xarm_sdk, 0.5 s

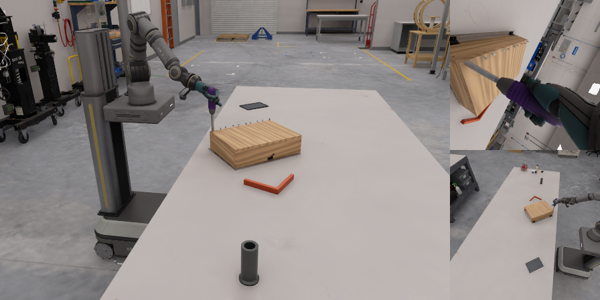R 507 -327 220, 44 -79 -43, 87 49 -3, 0, tips 54 81 66, 17 30 73, 4 23 58. Base. Camera 784 -1667 607, -16 90 -40, 99 17 -1
arm.set_servo_cartesian([507.2, -327.5, 219.5, -176.3, 64.5, 122.9])
arm.set_gripper_position(0)
arm.move_thumb(54.1, 81.0, 66.2)
arm.move_index(17.3, 29.7, 72.9)
arm.move_middle(4.2, 23.4, 58.3)
base.move(0.0, 0.0, 0.0)

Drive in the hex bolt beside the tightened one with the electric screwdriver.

arm.set_servo_cartesian([506.7, -327.7, 217.4, -175.9, 64.7, 123.3])
arm.move_thumb(54.4, 79.9, 66.6)
arm.move_index(17.9, 28.7, 64.2)
arm.move_middle(4.3, 26.5, 49.6)
base.move(0.0, 0.2, 0.0)
